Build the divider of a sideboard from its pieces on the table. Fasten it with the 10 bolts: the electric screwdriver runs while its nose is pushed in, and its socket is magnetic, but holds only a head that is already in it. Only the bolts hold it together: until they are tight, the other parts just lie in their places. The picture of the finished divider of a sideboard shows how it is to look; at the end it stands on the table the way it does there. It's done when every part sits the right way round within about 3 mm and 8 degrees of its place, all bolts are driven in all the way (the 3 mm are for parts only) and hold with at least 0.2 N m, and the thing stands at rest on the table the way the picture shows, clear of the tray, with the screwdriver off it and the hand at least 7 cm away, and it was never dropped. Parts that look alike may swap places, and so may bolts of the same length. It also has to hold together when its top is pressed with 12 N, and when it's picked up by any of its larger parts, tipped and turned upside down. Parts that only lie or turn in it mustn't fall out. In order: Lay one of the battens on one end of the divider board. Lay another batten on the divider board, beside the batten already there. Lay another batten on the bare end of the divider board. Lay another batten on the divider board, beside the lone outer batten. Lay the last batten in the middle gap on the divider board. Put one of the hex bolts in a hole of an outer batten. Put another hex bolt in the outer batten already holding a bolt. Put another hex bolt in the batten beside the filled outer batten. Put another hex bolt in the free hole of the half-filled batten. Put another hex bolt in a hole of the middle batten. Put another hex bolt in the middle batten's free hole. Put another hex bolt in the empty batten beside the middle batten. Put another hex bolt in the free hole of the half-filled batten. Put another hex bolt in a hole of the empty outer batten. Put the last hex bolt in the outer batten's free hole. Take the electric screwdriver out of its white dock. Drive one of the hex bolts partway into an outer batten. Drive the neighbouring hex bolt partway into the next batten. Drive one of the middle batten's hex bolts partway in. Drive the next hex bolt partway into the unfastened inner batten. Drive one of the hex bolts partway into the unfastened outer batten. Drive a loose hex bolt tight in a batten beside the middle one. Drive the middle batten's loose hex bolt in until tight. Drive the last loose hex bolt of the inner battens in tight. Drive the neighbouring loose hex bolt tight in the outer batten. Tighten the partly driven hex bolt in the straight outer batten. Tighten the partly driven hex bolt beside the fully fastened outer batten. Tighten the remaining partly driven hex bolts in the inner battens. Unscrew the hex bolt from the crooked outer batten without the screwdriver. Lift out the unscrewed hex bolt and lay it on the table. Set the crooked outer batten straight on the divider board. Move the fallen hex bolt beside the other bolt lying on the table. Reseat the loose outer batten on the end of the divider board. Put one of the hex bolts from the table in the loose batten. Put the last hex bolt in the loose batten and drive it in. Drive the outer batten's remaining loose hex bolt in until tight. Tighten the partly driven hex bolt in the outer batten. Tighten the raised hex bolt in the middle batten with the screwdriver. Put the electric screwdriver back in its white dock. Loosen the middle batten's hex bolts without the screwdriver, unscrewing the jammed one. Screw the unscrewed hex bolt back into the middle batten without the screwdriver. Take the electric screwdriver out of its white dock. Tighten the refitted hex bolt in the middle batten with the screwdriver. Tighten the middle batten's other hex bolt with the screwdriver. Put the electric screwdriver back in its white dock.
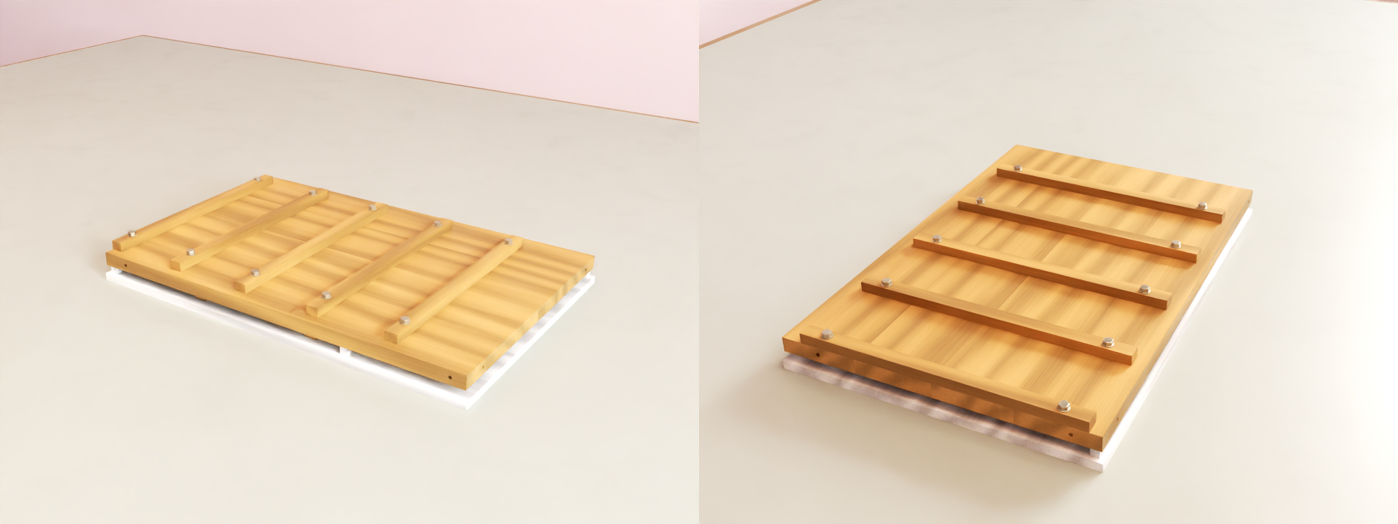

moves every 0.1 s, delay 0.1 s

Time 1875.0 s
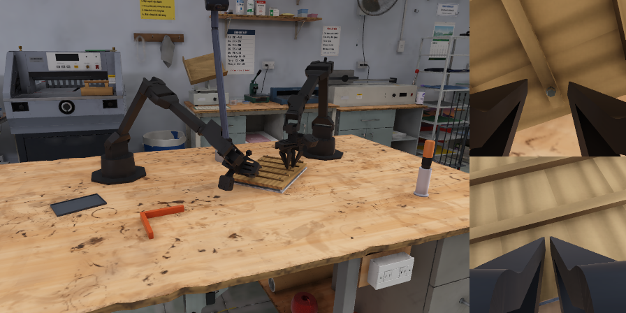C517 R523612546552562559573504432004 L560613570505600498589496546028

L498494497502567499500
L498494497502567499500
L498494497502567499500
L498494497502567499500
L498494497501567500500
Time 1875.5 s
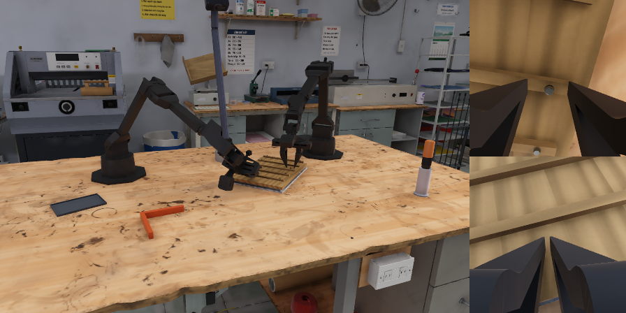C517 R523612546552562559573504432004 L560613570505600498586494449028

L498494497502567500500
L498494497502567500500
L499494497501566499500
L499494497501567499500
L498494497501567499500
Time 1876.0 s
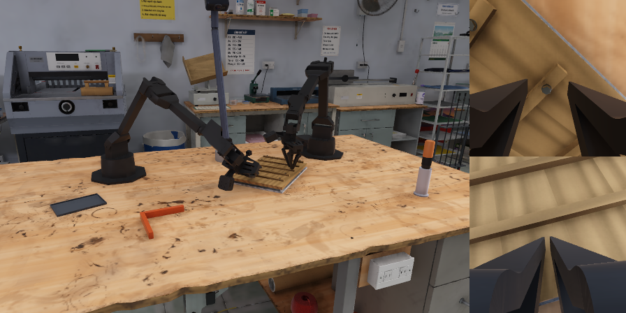C517 R523612546552562559573504432004 L560613570505600498504498400028

L498494497501567499500
L498494497501567499500
L498494497501567499484
L498494497502567499500
L498494497502567499500
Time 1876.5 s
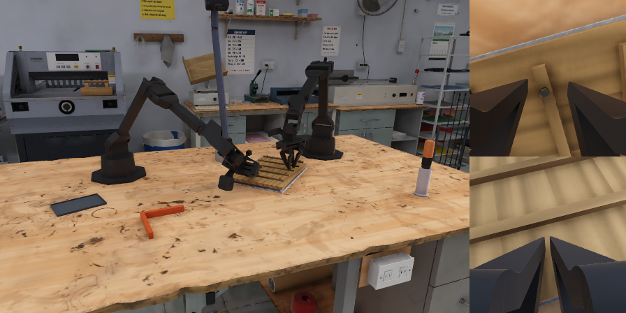C517 R523612546552562559573504432004 L560613570505600498413503451019

L498494497502567499500
L498494497501557500500
L497494497500536500500
hold
hold
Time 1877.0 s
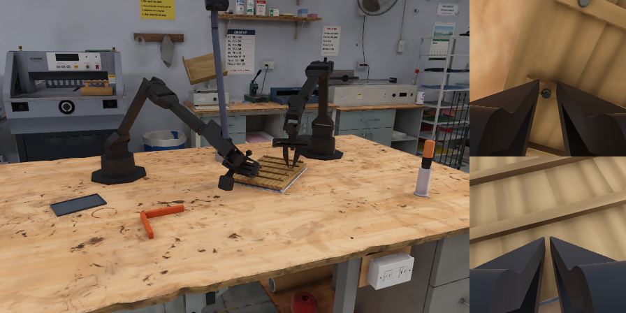C517 R523612546552562559573504432004 L560613570505600498404506529012

hold
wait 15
L498494497498501501495
L498494497498499501500
L498494497498496501500
L497494497498486502497
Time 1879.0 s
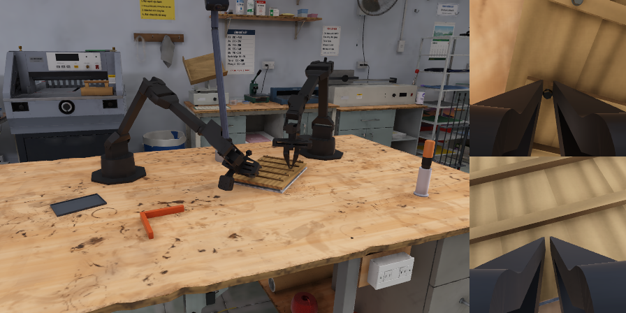C517 R523612546552562559573504432004 L560613570505600498405506530007

L497494497497473502500
L497494497496457503500
L497494497496444503500
L497494497495437503500
L497494497495433503500
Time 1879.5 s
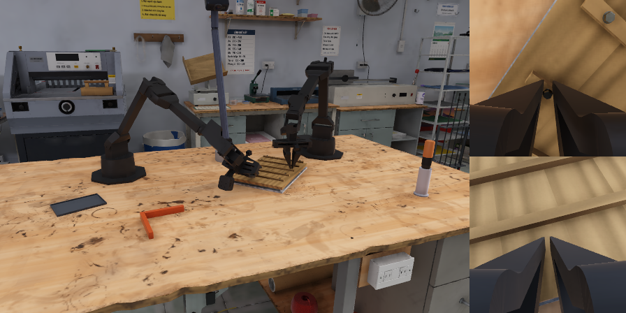C517 R523612546552562559573504432004 L560613570505600498403505477006

L496494497495432503500
L496494497495432504500
L496494497495432504500
L495494497494432504500
L495494497494431504500
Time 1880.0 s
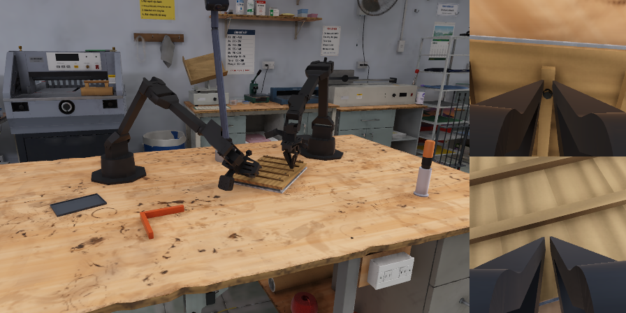C517 R523612546552562559573504432004 L560613570506600499468500405006

L495494496494431504500
L495494496494432504500
L495494496494432504500
L495494495494432504500
L495494495494431504500
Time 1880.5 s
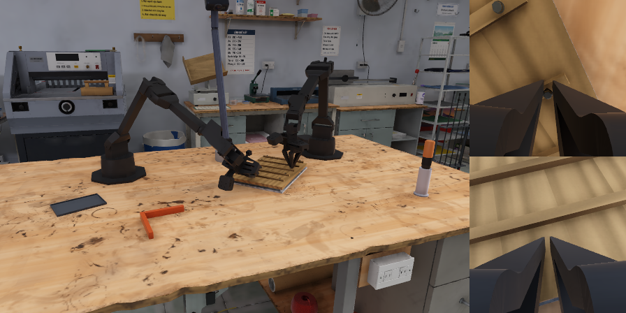C517 R523612546552562559573504432004 L560613571506600499556496417006

L496494495494431504500
L496494495494431504500
L496494495494432503500
L496494495494431503500
L497494494494432503500
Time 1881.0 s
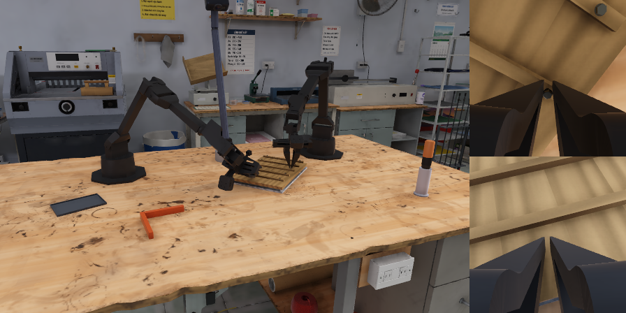C517 R523612546552562559573504432004 L560613571506600499600494505006

L497494495494432503500
L497494495494432503500
L497494495494432503500
L497494495494432503500
L498494495494431503500
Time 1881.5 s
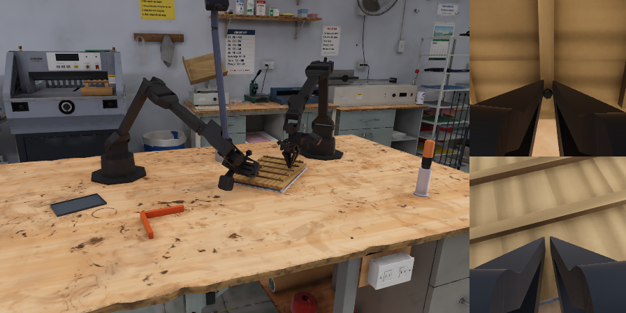C517 R523612546552562559573504432004 L560613571505600499548499587006

L498494495494431503500
L498494496495432503522
L498494496495446503500
L498494496496468502500
hold
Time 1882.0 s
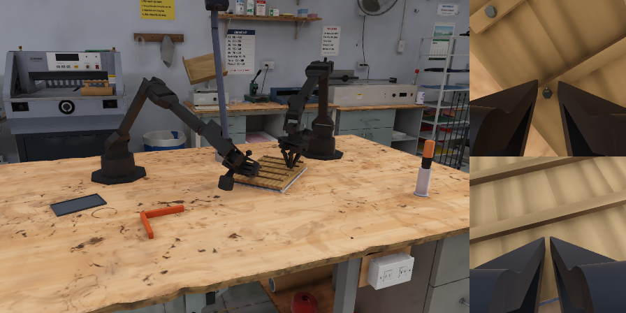C517 R523612546552562559573504432004 L560613570505600498449504586023

hold
hold
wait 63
L498494497499506501500
L498494497500526500500
L498494497501548500500
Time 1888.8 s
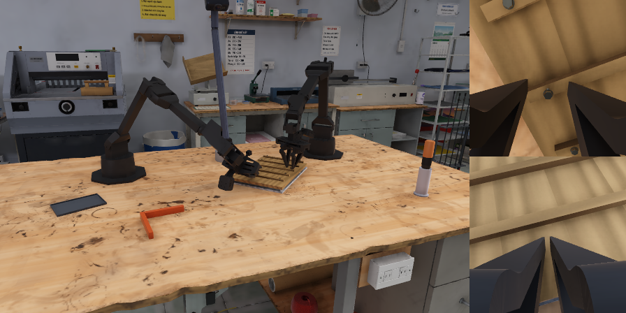C517 R523612546552562559573504432004 L560613570505600498445505583028

L498494497501562499500
L497494496501566499500
L498494496501567499500
L497494496502567499500
L498494497502567499500
